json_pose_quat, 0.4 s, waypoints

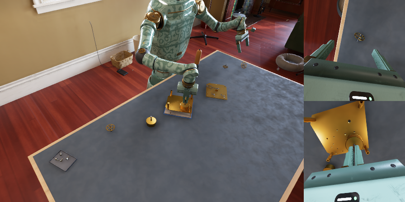R 547 -385 103, 0 0 -100, 82 57 0, 5. L 481 398 155, 39 14 -91, 2 -99 -14, 110. Base. Camera 1032 -1094 866, -55 49 -68, 67 74 0
{"right": {"position": [0.547, -0.385, 0.103], "rotation": [0.001, -0.465, -0.885, -0.001], "gripper": 0.005}, "left": {"position": [0.481, 0.398, 0.155], "rotation": [0.070, -0.978, 0.003, -0.197], "gripper": 0.110}, "base": [0.000, 0.000, 0.000]}

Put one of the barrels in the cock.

{"right": {"rotation": [0.003, -0.470, -0.883, 0.000], "gripper": 0.000}, "left": {"rotation": [0.071, -0.976, 0.005, -0.204]}, "base": [0.000, 0.001, 0.000]}
